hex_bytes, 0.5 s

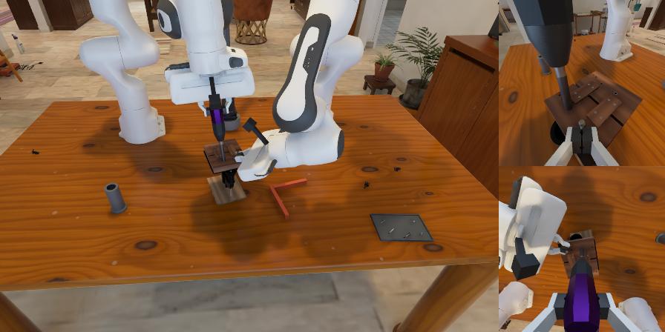R -80 356 667, 8 100 0, -98 8 -16, 33. L -18 507 670, -87 38 32, 35 0 94, 2. Camera 669, 1 63 78, 100 -1 0

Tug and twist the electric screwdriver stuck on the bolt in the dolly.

800800800800800800B40800800800800800800FFF
